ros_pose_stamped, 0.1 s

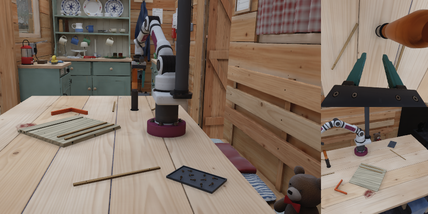R 99 -487 892, 3 5 -100, 100 4 3, 44. Camera 188 1221 1149, -13 -97 -22, -99 12 2
pose: {position: {x: 0.0993, y: -0.4870, z: 0.8922}, orientation: {x: -0.691, y: -0.723, z: -0.029, w: 0.007}}
gripper: {position: 0.0442}

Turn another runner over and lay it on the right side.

pose: {position: {x: 0.0518, y: -0.4908, z: 0.8789}, orientation: {x: -0.763, y: -0.646, z: -0.015, w: 0.005}}
